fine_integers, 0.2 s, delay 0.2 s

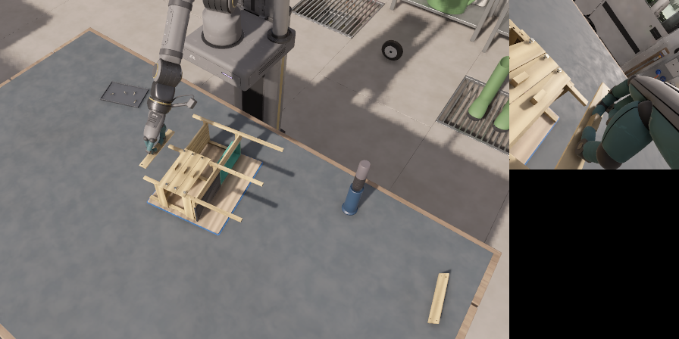R 563 174 165, 5 -2 -100, 98 19 4, 6, tips 14 26 90, 15 52 91, 5 38 53. Base. Camera 1034 855 1138, -48 -35 -81, -60 80 1
56259,17433,16477,19770,23831,254,609,1416,2623,8979,1492,5215,9075,517,3769,5304,0,0,0

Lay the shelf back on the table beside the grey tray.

54848,10121,11855,18466,24658,527,0,1523,3055,8865,1538,4764,8877,517,3771,5295,-2,-6,0
